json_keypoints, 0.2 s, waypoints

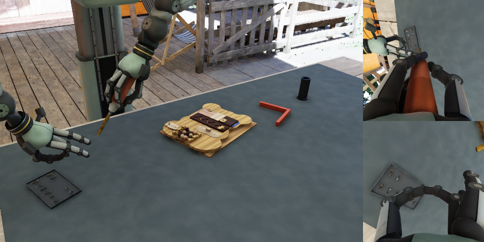R 512 -354 91, -4 49 -87, 47 78 41, 0, tips 0 -8 128, 23 86 141, 0 5 130, -23 86 141. L 503 -162 219, 0 -55 -84, 0 84 -55, 27, tips 0 16 144, 23 -1 146, 0 -29 147, -23 -2 146. Base. Camera 1332 -454 644, -74 45 -50, 52 85 0
{"right": {"points": [516.2, -412.3, 195.5, 507.1, -361.8, 86.6, 516.4, -346.2, 94.9], "thumb": [0.0, -7.5, 128.4], "index": [23.0, 85.6, 141.1], "middle": [0.0, 5.5, 130.3], "ring": [-23.0, 85.5, 141.0]}, "left": {"points": [502.4, -96.0, 319.4, 503.0, -142.2, 206.2, 502.9, -181.3, 231.9], "thumb": [0.0, 15.7, 144.4], "index": [23.0, -0.6, 146.3], "middle": [0.0, -28.8, 146.7], "ring": [-23.0, -1.7, 146.2]}, "base": [0.0, 0.0, 0.000]}

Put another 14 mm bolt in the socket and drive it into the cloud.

{"right": {"points": [517.8, -417.8, 193.8, 506.5, -356.5, 90.7, 521.4, -344.5, 98.3], "thumb": [0.0, -5.4, 126.5], "middle": [0.0, 1.8, 128.9], "ring": [-23.0, 85.6, 140.9]}, "left": {"points": [517.4, -127.1, 313.0, 518.3, -191.3, 210.5, 518.4, -216.0, 230.9], "thumb": [0.0, -2.1, 135.9], "index": [23.0, 0.2, 146.6], "middle": [0.0, -2.3, 137.4], "ring": [-23.0, -0.6, 145.2]}, "base": [0.0, 0.1, 0.000]}
